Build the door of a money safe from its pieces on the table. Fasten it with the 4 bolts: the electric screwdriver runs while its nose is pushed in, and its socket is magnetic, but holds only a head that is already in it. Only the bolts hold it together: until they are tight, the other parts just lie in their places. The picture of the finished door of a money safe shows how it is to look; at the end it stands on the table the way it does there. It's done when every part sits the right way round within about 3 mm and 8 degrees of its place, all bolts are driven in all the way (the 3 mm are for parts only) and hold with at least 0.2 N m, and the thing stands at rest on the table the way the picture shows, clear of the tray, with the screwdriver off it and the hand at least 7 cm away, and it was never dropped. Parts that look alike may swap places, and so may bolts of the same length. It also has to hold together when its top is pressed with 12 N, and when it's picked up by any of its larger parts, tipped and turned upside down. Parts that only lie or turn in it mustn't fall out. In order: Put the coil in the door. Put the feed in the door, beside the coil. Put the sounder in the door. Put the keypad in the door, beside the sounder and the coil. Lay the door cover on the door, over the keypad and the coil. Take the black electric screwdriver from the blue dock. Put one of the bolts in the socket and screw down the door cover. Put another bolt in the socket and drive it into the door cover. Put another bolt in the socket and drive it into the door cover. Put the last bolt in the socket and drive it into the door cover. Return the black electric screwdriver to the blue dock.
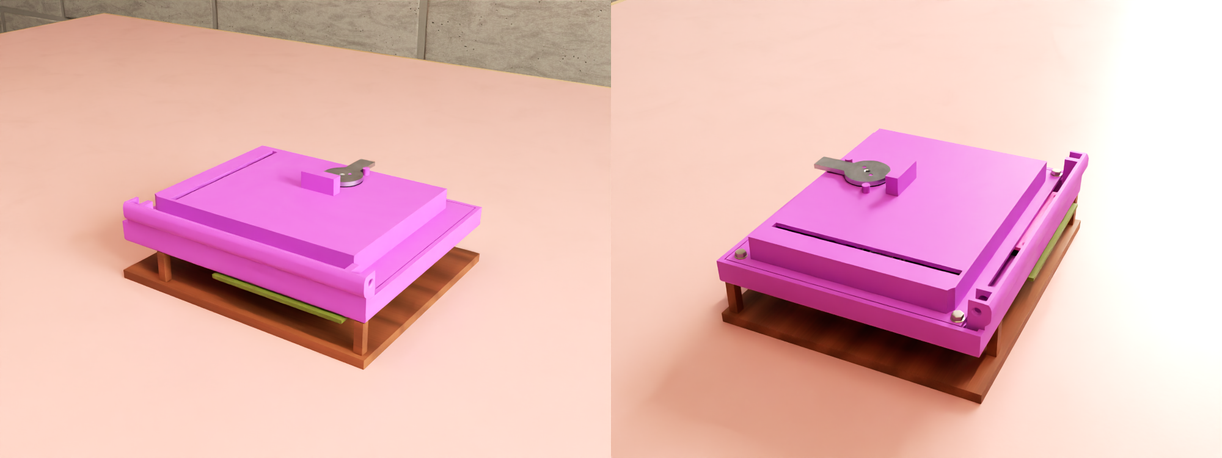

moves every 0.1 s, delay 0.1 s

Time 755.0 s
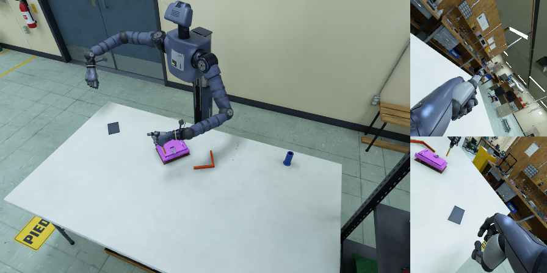C546 R311763631500600500509500400002t518535607i519559608m506543574r490540566l479539560e352711718 L421756509413496549549491587000t565404580i522468565m505471562r489472561l472463571e534765560

L511490499500497500500
L519491498499495500500e520492504
L526495498499493500500
L532497497499491500500
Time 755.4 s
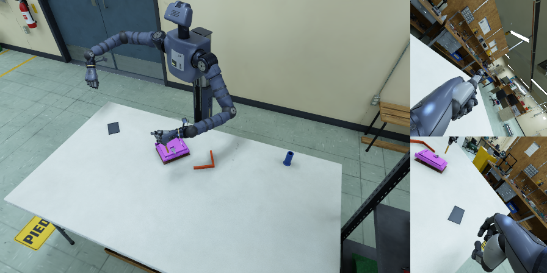C546 R311763631500600500509500400002t518535607i519559608m506543574r490540566l479539560e352711718 L428753508409496542542492590000t565404580i522468565m505471562r489472561l472463571e542762562

L536497495499490500500
L536497495499491500500
L534497497499491501500
L536498497499490501500
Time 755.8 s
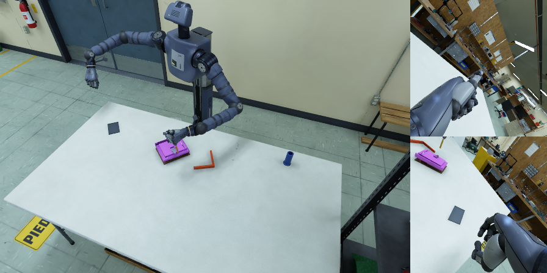C546 R311763631500600500509500400002t518535607i519559608m506543574r490540566l479539560e352711718 L444752505404496528529493596000t565404580i522468565m505471562r489472561l472463571e553761571

L539498497499489500500
L537497497499490500500
L532498497500491501500e512498523
L534499496500491501500
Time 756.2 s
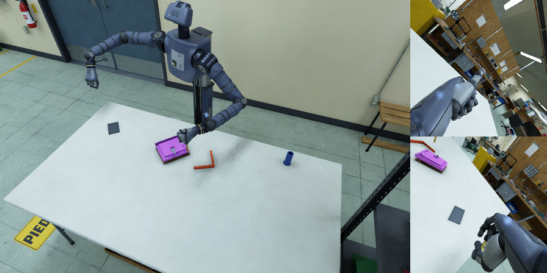C546 R311763631500600500509500400002t518535607i519559608m506543574r490540566l479539560e352711718 L458751503401495515515494599000t565404580i522468565m505471562r489472561l472463571e558760581

L540498495499489500500
L540498495499489500500
L536498497499491500500
L534498497499491500500
